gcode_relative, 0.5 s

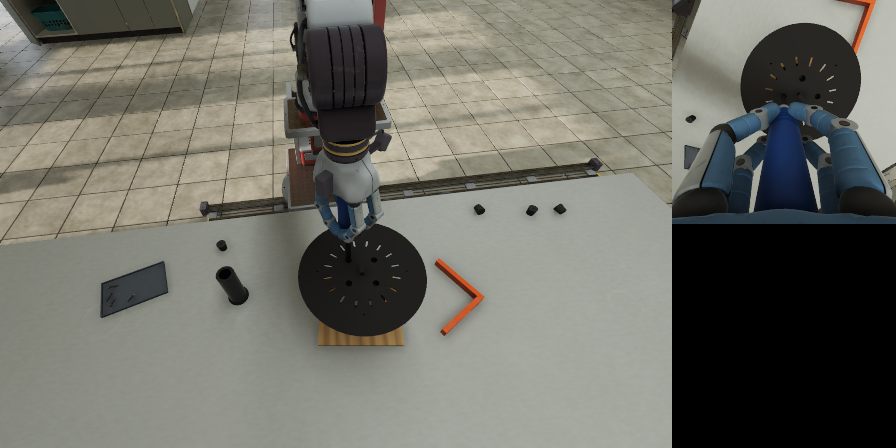R 923 -9 272, 3 1 -100, 76 64 3, 7, tips 19 -11 145, 18 12 145, -18 6 145, -18 -5 146. Base. Camera 1235 -56 672, -62 6 -78, 13 99 -3

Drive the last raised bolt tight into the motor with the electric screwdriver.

G91 G1 X0.0 Y0.0 Z0.0 A0.0 B0.0 C0.0 S0.0
